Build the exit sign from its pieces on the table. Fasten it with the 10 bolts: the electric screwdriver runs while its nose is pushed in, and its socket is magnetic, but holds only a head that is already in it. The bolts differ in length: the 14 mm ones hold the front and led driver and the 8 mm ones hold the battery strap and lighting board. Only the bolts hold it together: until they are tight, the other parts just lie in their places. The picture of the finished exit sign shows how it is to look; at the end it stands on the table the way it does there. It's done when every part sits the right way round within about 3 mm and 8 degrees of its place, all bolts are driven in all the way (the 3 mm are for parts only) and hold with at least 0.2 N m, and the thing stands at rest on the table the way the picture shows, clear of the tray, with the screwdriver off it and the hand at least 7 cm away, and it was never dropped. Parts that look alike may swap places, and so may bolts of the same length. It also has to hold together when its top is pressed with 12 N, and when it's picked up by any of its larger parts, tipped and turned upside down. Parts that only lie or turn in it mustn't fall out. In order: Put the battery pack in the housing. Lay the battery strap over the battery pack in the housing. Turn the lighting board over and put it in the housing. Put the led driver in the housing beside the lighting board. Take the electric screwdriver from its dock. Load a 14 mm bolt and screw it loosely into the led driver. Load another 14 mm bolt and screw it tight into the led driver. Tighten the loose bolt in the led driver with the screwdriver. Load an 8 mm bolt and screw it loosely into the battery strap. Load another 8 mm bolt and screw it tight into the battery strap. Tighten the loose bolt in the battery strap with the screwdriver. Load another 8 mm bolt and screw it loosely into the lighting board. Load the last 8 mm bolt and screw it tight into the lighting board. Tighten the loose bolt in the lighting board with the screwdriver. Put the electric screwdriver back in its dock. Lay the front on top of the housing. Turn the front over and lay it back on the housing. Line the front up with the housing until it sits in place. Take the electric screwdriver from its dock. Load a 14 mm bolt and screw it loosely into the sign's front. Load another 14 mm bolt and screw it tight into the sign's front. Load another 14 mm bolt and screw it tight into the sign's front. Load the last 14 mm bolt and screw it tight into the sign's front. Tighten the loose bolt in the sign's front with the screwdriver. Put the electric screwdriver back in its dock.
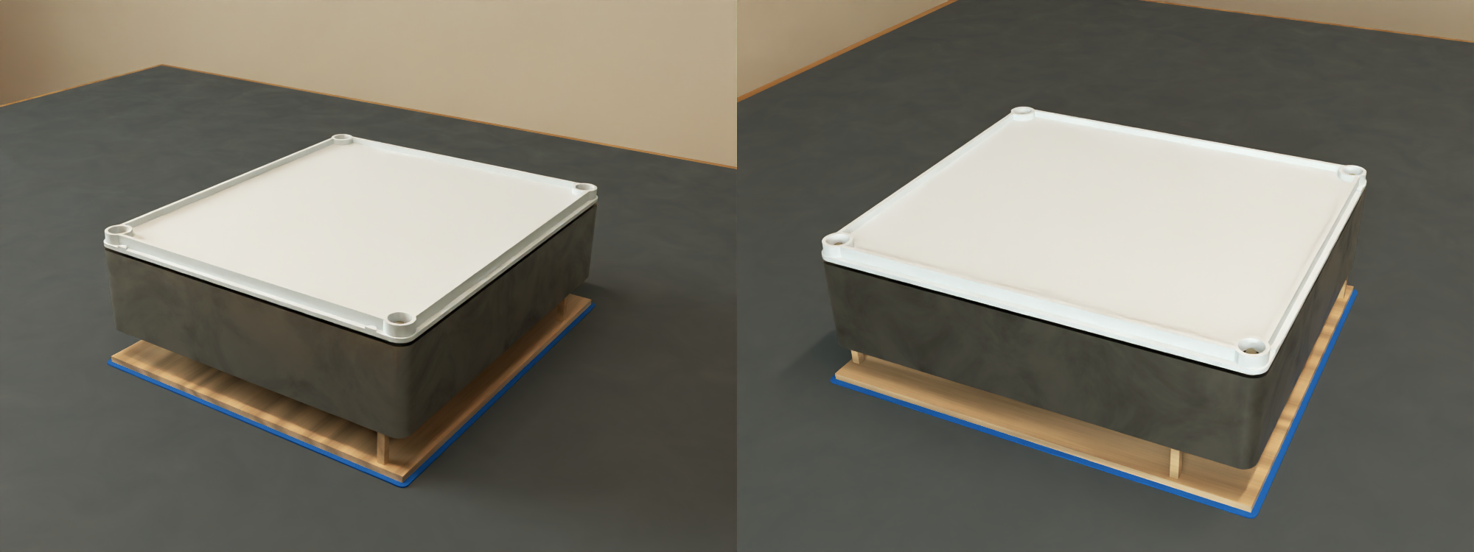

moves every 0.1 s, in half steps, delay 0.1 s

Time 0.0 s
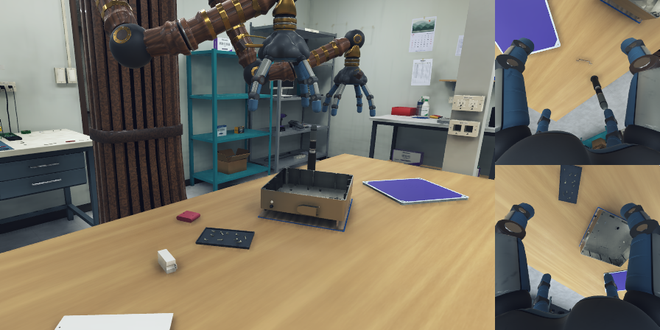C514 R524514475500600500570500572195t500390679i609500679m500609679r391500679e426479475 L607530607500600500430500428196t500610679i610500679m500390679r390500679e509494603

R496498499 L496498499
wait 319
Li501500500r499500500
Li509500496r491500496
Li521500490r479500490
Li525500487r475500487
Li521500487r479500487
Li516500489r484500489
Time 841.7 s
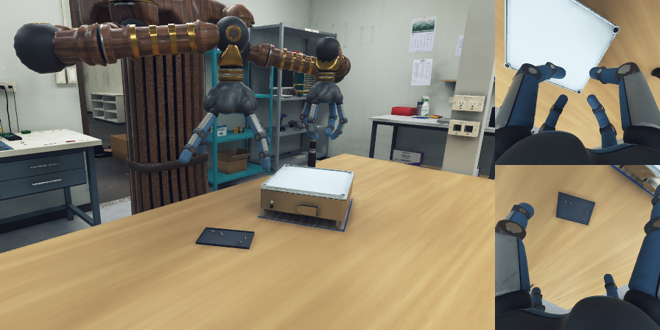C514 R492544452500600500576500435195t500390679i646500658m500610679r355500658e388483444 L568543544500600500425500566070t500545679i544500679m500456679r456500679e598488644

R500428502e506432503 L500428502e496430497
R498426502e505428505 L498426502e494428497
R497426504e505428507 L498426502e492428497
R500428502e505428507 L500428502e490430499
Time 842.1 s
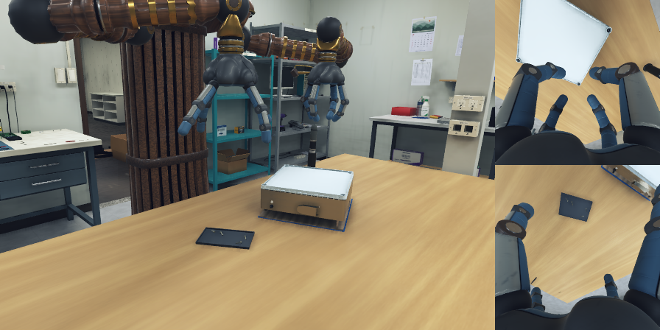C514 R492528452500600500576500435195t500390679i646500658m500610679r355500658e388468443 L568527544500600499425501566070t500545679i544500679m500456679r456500679e598473643

R500430502e507432509 L500432502e488432498
R500434502e507436509 L500434502e486434498
R500438502e505440511 L498438502e484440500
R497444504e505448511 L500444502e484446500
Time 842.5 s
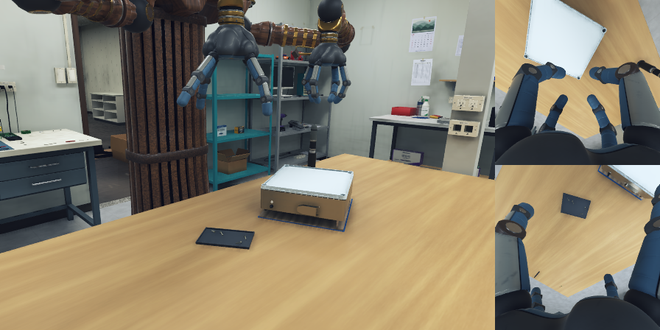C514 R492513452500600500576500435195t500390679i646500658m500610679r355500658e388453442 L568512544500600499425500566070t500545679i544500679m500456679r456500679e599458643

R498452502e505456511 L500452502e484454500
R500460502e507464511 L498462502e484462500
R500470502e507472511 L498472502e484472500
R500480502e507482511 L500480502e484482500
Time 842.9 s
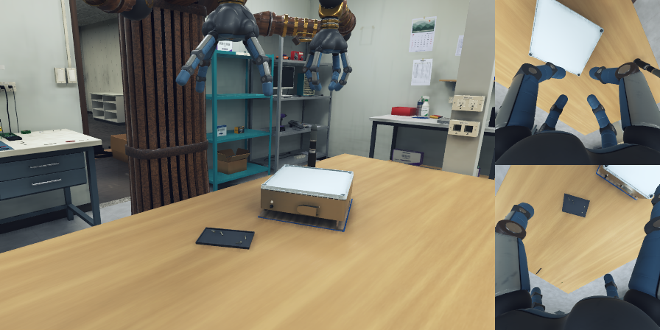C514 R492503452500600500576500435195t500390679i646500658m500610679r355500658e388442442 L568502544500600499425500566070t500545679i544500679m500456679r456500679e599447643

Re505492511 L500488502e484492500
Re505498511 Le486498498
Re505502509 Le486500498
R498494502e505498509 Le486498498
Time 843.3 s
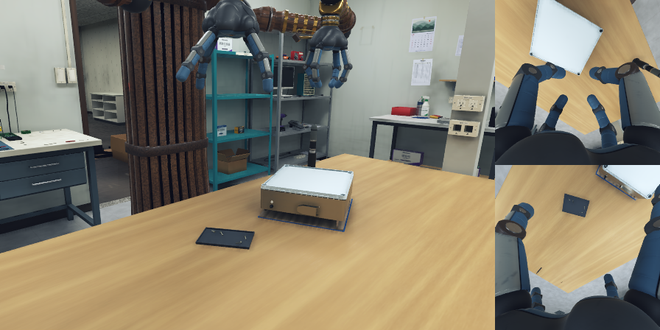C514 R492502452500600500576500435195t500390679i646500658m500610679r355500658e388440443 L568501544500600499425500566070t500545679i544500679m500456679r456500679e599445643

R497496504 Le488498498
Re505502507
Le494502497
hold
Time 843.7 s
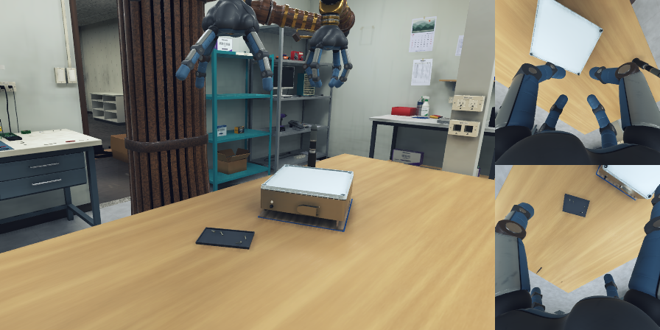C514 R492501452500600500576500435195t500390679i646500658m500610679r355500658e388439444 L568500544500600500425500566070t500545679i544500679m500456679r456500679e598443644

hold
hold
hold
hold
hold
